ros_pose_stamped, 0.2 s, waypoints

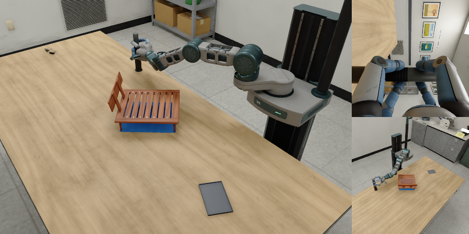R 293 -832 931, -16 -99 0, -69 11 71, 42, tips 0 -30 156, 30 0 156, 0 31 156, -30 0 156. Base. Camera 1289 658 1746, -52 -60 -61, -75 66 0
pose: {position: {x: 0.2930, y: -0.8321, z: 0.9313}, orientation: {x: 0.631, y: -0.320, z: 0.213, w: 0.674}}
gripper: {position: 0.0422}
thumb: {thumb_x: 0.0000, thumb_y: -0.0305, thumb_z: 0.1564}
index: {index_x: 0.0301, index_y: 0.0000, index_z: 0.1561}
middle: {middle_x: 0.0000, middle_y: 0.0307, middle_z: 0.1562}
ring: {ring_x: -0.0304, ring_y: 0.0000, ring_z: 0.1565}
base: {forward: 0.0000, left: 0.0000, turn_left: 0.000}

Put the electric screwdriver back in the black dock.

pose: {position: {x: 0.2921, y: -0.8328, z: 0.9227}, orientation: {x: 0.631, y: -0.319, z: 0.215, w: 0.674}}
gripper: {position: 0.0283}
thumb: {thumb_x: 0.0000, thumb_y: -0.0066, thumb_z: 0.1463}
index: {index_x: -0.0079, index_y: -0.0060, index_z: 0.1330}
middle: {middle_x: -0.0020, middle_y: -0.0063, middle_z: 0.1342}
ring: {ring_x: 0.0106, ring_y: -0.0060, ring_z: 0.1295}
base: {forward: 0.0005, left: 0.0000, turn_left: 0.000}
